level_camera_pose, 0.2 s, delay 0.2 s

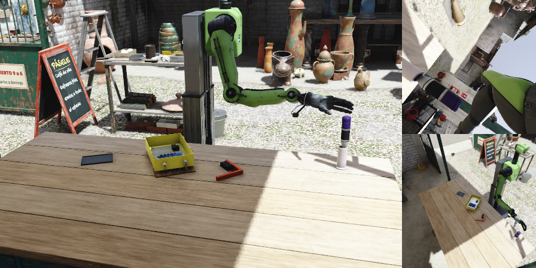R 581 579 1692, 43 9 -90, 90 8 44, 96, tips 15 -12 123, 21 106 124, 4 106 125, -12 107 121. Base. Camera 1590, -1 37 93, 100 3 0
R645645673543509410590508544096t500500500i500500500m500500500r500500500 B500500500

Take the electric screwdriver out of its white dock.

R645660673543509410590508544096
